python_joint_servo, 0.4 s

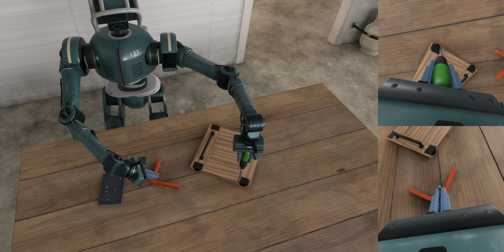R joints 70 0 -75 43 -72 68 -73, 541 115 832, -18 67 -72, 97 26 0, 2. L joints 89 49 -80 47 -97 96 -12, 567 479 939, 0 0 -100, -18 -98 0, 32. Torso joints 340. Base. Camera 1207 192 1847, -68 7 -73, 10 100 0
right.servo_j([1.224, -0.001, -1.314, 0.756, -1.259, 1.186, -1.280])
right.gripper.move(0.002)
left.servo_j([1.557, 0.854, -1.397, 0.828, -1.686, 1.681, -0.208])
left.gripper.move(0.032)
torso.move(0.340)
base.move(0.000, 0.000, 0.000)

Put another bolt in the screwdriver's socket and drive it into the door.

right.servo_j([1.224, 0.000, -1.314, 0.758, -1.259, 1.185, -1.280])
right.gripper.move(0.000)
left.servo_j([1.560, 0.872, -1.395, 0.859, -1.684, 1.689, -0.217])
left.gripper.move(0.000)
